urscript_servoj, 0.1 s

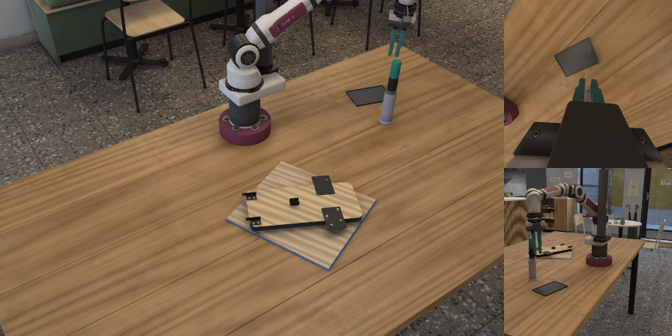R joints -75 51 49 -27 97 -88, 128 510 189, -5 -2 -100, 73 68 -5, 11. Camera 1183 -754 1045, -63 42 -65, 55 83 0
servoj([-1.3067, 0.8946, 0.8615, -0.4766, 1.7005, -1.5433])
rq_move(221)

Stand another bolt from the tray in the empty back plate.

servoj([-1.3753, 1.0138, 0.7851, -0.5483, 1.6634, -1.4756])
